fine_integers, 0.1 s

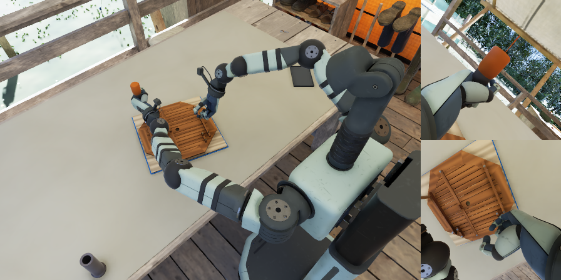R 570 77 141, 11 91 -40, 0 -40 -92, 6, tips 15 26 91, 15 53 92, 5 37 62, -8 34 55. L 804 155 174, 69 -73 7, -73 -69 -1, 0, tips 30 -53 86, 17 -31 58, 5 -30 57, -8 -28 51. Base. Camera -74 531 994, 48 -39 -79, -66 -75 -4
57046,7725,14072,-19822,649,-1076,640,1455,2589,9051,1495,5296,9185,515,3681,6184,-821,3374,5511,80364,15497,17416,16751,-7320,17968,0,2975,-5341,8632,1671,-3082,5783,513,-3025,5705,-769,-2848,5132,0,0,0

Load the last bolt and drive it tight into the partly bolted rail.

57109,7707,14032,-19827,655,-1070,683,1462,2577,9058,1493,5290,9177,513,3688,6201,-819,3374,5521,80450,15464,16715,16666,-7282,18001,60,2839,-5537,8519,1818,-3877,4778,413,-3925,4805,-852,-3839,4529,0,-2,-2
